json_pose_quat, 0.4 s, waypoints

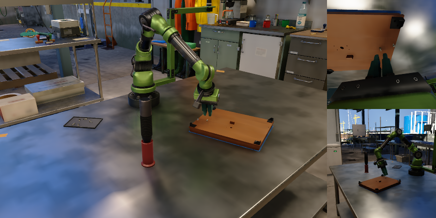R 405 52 68, -20 37 -91, -87 -50 -1, 11. Camera 1079 -730 534, -71 57 -40, 63 78 -2
{"arm": {"position": [0.405, 0.052, 0.068], "rotation": [0.112, -0.845, 0.490, 0.185], "gripper": 0.011}}

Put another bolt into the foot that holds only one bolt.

{"arm": {"position": [0.409, 0.044, 0.058], "rotation": [0.223, -0.777, 0.451, 0.378]}}
